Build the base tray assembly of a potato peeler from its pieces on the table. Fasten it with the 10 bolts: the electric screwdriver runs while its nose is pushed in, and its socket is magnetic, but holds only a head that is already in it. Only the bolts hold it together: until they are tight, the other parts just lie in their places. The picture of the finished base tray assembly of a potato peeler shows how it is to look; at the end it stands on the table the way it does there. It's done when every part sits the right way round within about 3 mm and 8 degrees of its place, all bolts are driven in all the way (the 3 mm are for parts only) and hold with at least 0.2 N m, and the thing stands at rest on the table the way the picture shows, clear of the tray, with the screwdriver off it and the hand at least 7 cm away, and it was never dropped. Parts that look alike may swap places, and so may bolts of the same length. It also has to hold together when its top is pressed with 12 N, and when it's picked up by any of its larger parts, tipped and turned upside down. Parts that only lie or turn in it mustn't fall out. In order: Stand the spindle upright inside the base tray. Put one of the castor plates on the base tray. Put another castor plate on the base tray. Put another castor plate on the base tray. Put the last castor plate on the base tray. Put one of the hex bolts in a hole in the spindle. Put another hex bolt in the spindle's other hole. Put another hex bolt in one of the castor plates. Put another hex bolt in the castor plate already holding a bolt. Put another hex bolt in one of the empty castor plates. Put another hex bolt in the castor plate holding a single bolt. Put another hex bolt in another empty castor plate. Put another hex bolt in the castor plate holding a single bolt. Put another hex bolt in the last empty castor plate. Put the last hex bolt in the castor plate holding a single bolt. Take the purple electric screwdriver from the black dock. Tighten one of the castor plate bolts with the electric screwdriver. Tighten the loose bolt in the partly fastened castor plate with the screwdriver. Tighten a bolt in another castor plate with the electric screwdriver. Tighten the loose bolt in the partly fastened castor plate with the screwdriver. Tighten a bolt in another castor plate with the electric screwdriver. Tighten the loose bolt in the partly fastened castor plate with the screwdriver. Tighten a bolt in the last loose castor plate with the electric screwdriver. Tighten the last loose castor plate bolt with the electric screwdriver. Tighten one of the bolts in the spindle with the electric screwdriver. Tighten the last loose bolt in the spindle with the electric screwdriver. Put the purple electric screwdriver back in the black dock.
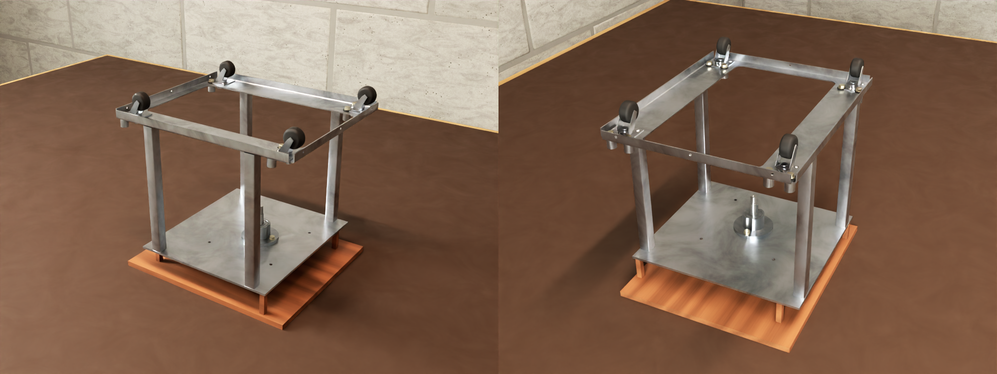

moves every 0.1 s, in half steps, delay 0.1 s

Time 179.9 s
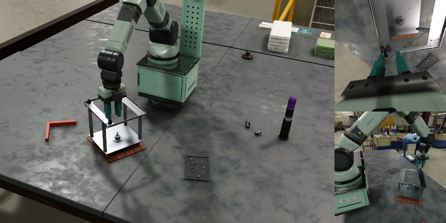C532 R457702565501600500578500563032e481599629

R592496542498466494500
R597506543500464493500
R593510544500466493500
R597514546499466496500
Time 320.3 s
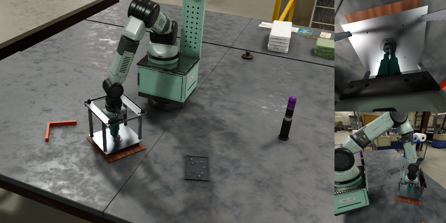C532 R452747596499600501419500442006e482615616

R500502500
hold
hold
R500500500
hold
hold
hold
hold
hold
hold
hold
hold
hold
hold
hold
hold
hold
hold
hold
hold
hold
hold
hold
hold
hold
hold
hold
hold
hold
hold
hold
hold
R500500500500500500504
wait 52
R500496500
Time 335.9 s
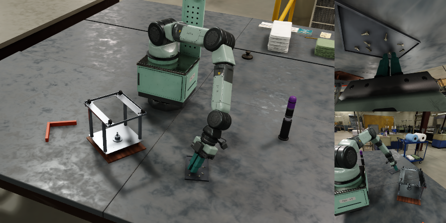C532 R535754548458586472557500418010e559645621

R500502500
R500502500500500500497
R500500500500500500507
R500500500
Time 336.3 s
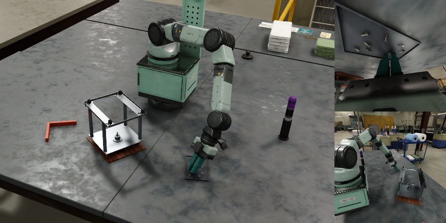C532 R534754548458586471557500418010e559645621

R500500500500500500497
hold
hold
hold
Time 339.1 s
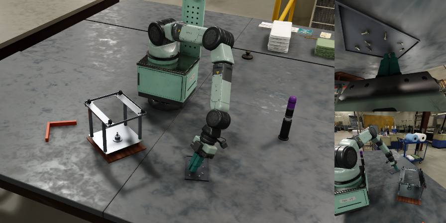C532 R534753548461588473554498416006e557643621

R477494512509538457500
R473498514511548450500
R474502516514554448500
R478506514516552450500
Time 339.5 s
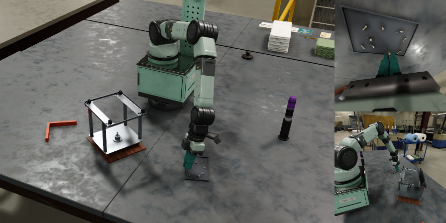C532 R529752551484598487525491404006e540633613

R479510512516544457500
R487510509514532468500
R493508505509518481500
R497506502504508492500
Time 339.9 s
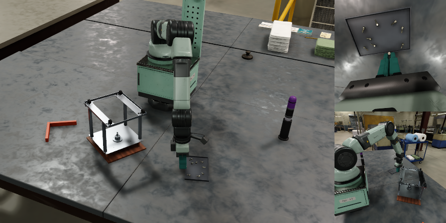C532 R526754553509600498495499400006e517632606

R500504503502504496500
R498502501
hold
hold
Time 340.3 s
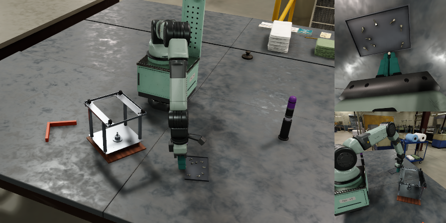C532 R526754553512599499492500400006e514633606

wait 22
R500502500
R499504498498498501500
R499504498
R500504500
hold
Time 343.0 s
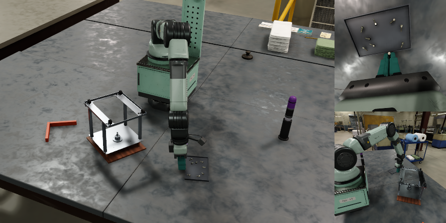C532 R525755553511599498493499400006e514633605

hold
R500500500
R500502500
hold
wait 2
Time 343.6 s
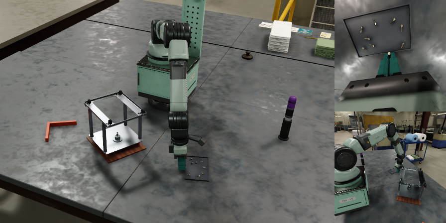C532 R525756553511599498493499400006e514634605

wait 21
R500500500500500500504
hold
hold
hold
hold
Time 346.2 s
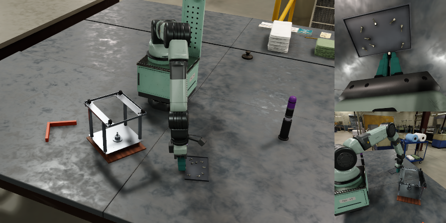C532 R525756553511599498493499400010e514634605

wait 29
R500498500501500502500
R500496500502500506500
R500496500502500516500
R500496500503500525500
R501494502502500538500
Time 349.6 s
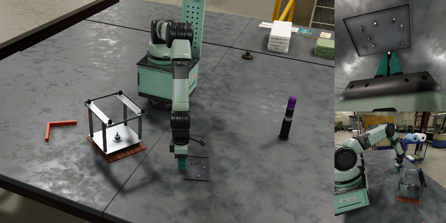C532 R525755553506600499493500400010e518634606

R498492501503500549500
R501490502505500558500
R502490499505500563500
R504490499504500556500
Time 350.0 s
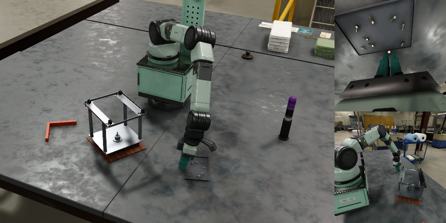C532 R525753553474596502493500400010e541640611

R506492501503500549500
R500494500502500538500
R501498502501500526500
R500500500500500514500
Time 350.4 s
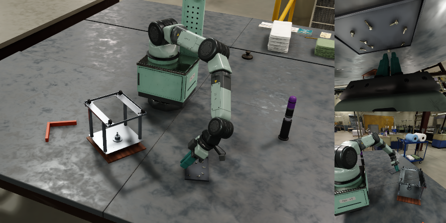C532 R526751553442581505493500400010e554656616

hold
hold
hold
hold
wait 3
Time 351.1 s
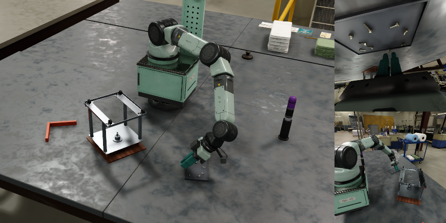C532 R526751553437577505493500400010e555659617

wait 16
R498504501502502499500
R498506501500502497500
R500506500
R503504500
hold
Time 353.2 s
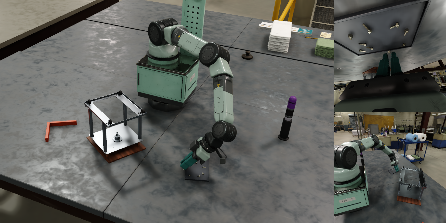C532 R526752553438578506492500400010e555659616

R500502500
hold
R498502501
R500502500
R500502500500500500497
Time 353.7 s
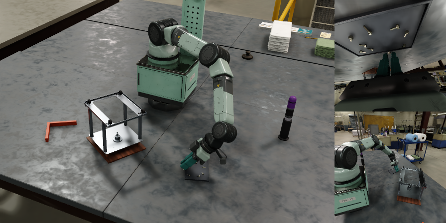C532 R526753553438578506492500400010e555660616

R500502500500500500507
hold
R500500500500500500497
hold
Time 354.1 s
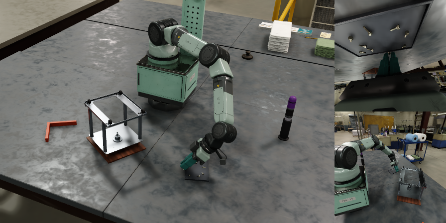C532 R526753553438578506492500400007e555660616

hold
R500500500500500500507
hold
hold
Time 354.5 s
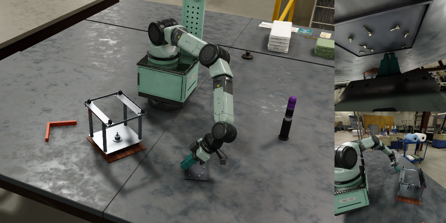C532 R526753553438578506492500400006e555660616

hold
hold
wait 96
R500496500
R502492499
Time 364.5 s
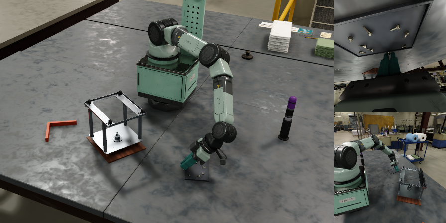C532 R526753553438578506492500400006e555660616

R503484500
R503482500
R502482499
R500488500
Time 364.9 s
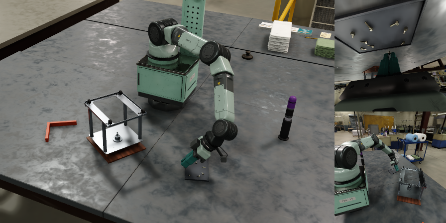C532 R526750553438578505492500400006e555658617

R500494500
hold
hold
R500500500
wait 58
R500498500
R500492500
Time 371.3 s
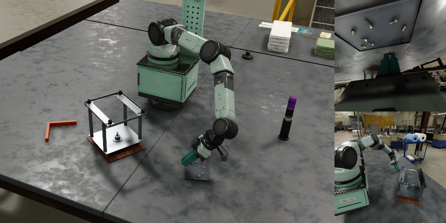C532 R526749553438578506492500400006e555657617

R497480502503496498500
R487464507508488494500
R474448511516478491500
R460436519522468486500
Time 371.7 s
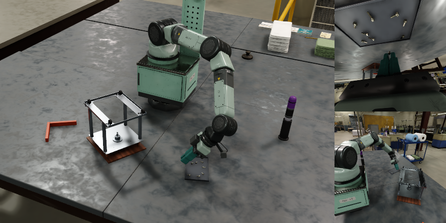C532 R526746554439579505494502400006e555651618

R449428524527458483500
R445424527529452482500
R438422527530450481500
R435420529530448481500
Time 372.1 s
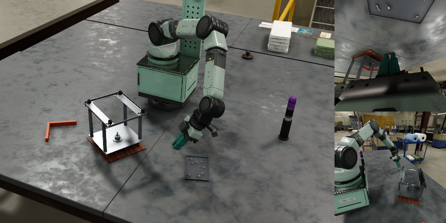C532 R517732558446584504521518404006e548629620

R437422528528446480500
R437422528525444480500
R437426528523446481500
R434424532523444481500
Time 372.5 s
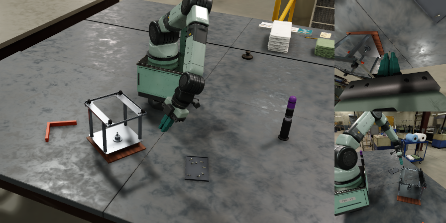C532 R502714565459591503563530428006e530606624

R434432532520440480500
R429446531519434479500
R423466533518428477500
R416484538517422476500
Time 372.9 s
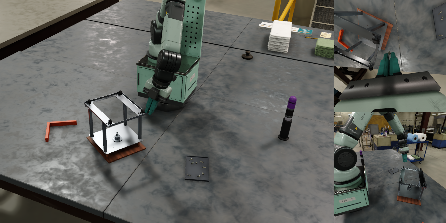C532 R488700571472596501591527467006e510592634

R413500540514416475500
R416510538510416476500
R421516537506424478500
R436520531504438482500
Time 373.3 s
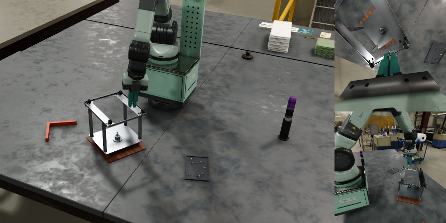C532 R470699580490599500596510526006e489587640

R455522523503456488500
R474518511501474494500
R489512505500488497500
R497506502
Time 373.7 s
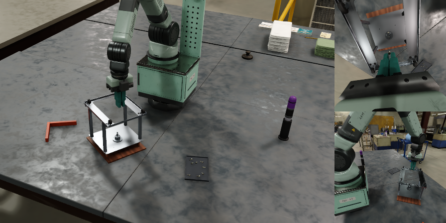C532 R460703584499600500582500557006e476589643

hold
hold
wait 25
R500502500
R502510499
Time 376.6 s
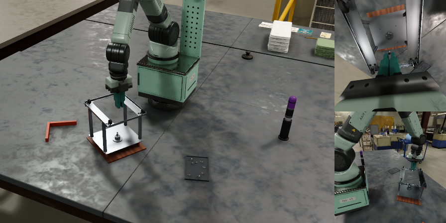C532 R460704585500600501581500558006e476590642

R502524499
R500542497
R500560497
R500574500
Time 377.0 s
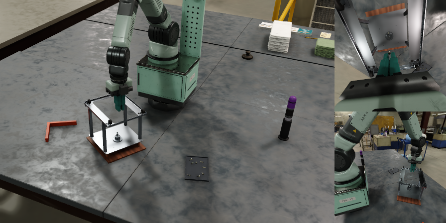C532 R460708584500600501581500558006e475592640

R500580500498500501500
R500580500
R502580499
R500576500
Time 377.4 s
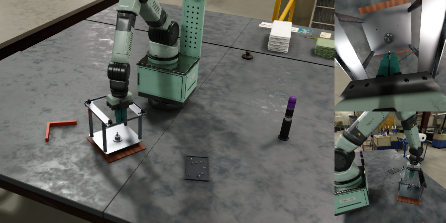C532 R460725584500600500581500558006e472600631

R499564498
R500552500
R500542500
R500526500
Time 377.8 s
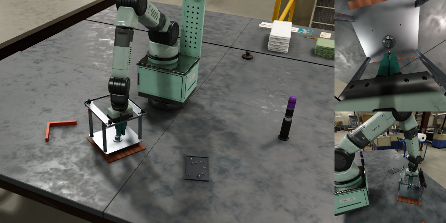C532 R460739584500600500581500558006e470610624

R500516500
hold
hold
R500500500
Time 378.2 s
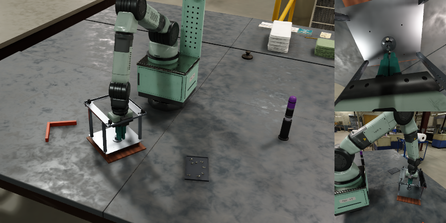C532 R460743584500600500581500558006e469612622

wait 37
R498504501
R498508501
R498508501
R500506500
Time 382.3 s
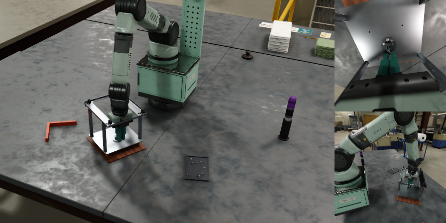C532 R460744584500600500581500558006e469613622

hold
R500502500
hold
R501502502
hold
R500502500
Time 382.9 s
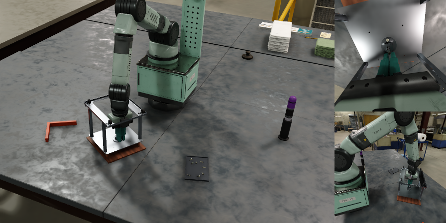C532 R460745584500600500581500558006e469614621

R499502498
hold
R500502500
hold
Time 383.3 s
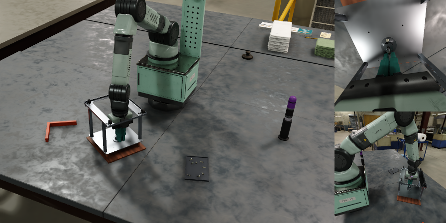C532 R460745584500600500581500558006e469614621

R500502500
R500502500
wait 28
R500502500
hold
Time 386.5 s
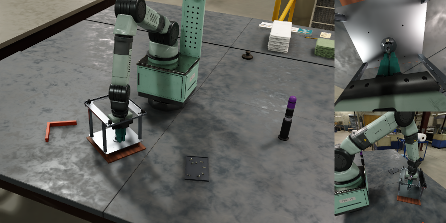C532 R460746584500600500581500558006e469614621

R500502500
R500504500
hold
R500502500500500500514
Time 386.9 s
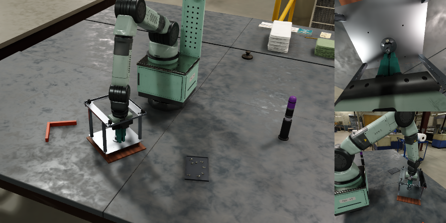C532 R460746584500600500581500558006e469615621

R500500500499500498504
hold
R500500500500500500497
hold
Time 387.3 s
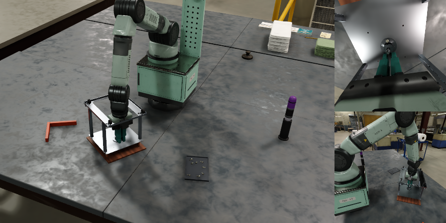C532 R460747584500600500581500558010e468615621

hold
R500500500500500500497
hold
R500500500500500500497
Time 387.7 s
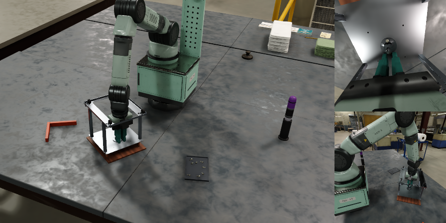C532 R460747584500600500581500558014e468615621

hold
hold
hold
hold
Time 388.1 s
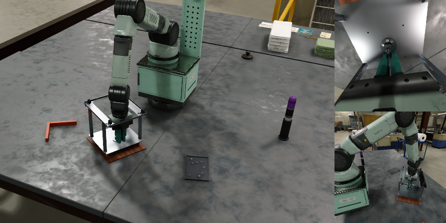C532 R460747584500600500581500558011e468615621

hold
R500500500500500500503
hold
hold
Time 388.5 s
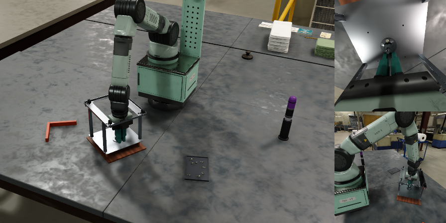C532 R460747584500600500581500558014e468615621

R500500500500500500497
hold
hold
hold
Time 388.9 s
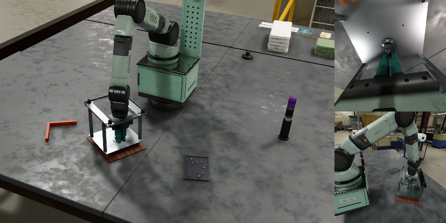C532 R460747584500600500581500558011e468615621

hold
hold
hold
R500500500500500500503
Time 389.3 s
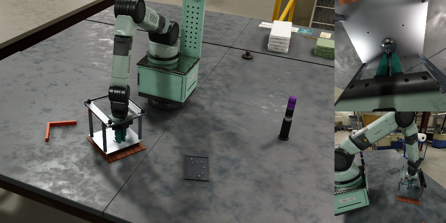C532 R460747584500600500581500558011e468615621

hold
hold
R500500500500500500497
hold
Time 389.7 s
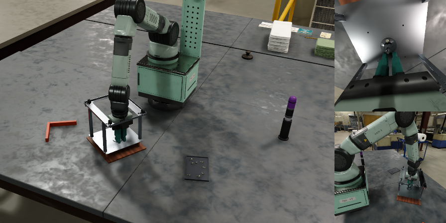C532 R460747584500600500581500558014e468615621

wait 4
R500500500500500500503
hold
hold
hold
R500500500500500500497
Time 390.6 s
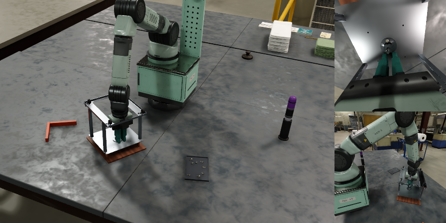C532 R460747584500600500581500558014e468615621

hold
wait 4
R500500500500500500503
hold
hold
